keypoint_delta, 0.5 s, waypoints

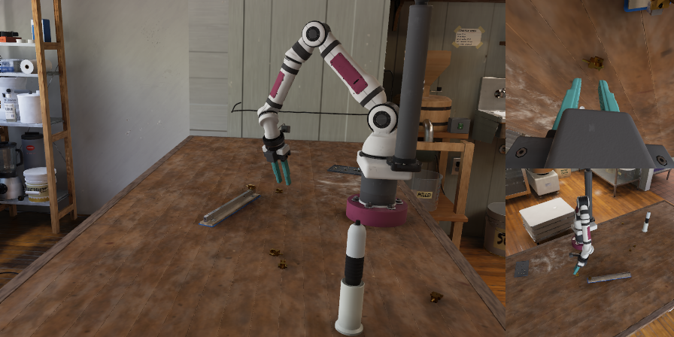R 114 429 1501, 25 92 31, -79 1 62, 26. Camera 470, 1 25 97, 100 -2 0

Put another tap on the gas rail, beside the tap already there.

R523493506449512514430512455
